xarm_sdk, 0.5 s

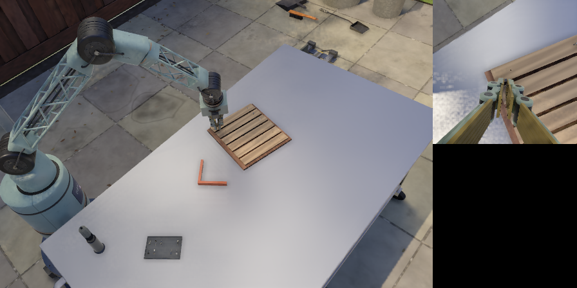R 888 -19 71, 5 23 -97, 97 -26 -1, 6. Base. Camera 623 -1182 1404, 13 61 -78, 94 -33 -10
arm.set_servo_cartesian([887.9, -19.3, 70.7, -179.4, -13.4, 74.8])
arm.set_gripper_position(28)
base.move(0.0, 0.0, 0.0)

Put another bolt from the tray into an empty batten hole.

arm.set_servo_cartesian([906.6, 1.3, 57.8, -179.9, -17.4, 74.8])
arm.set_gripper_position(0)
base.move(0.1, 0.0, 0.0)
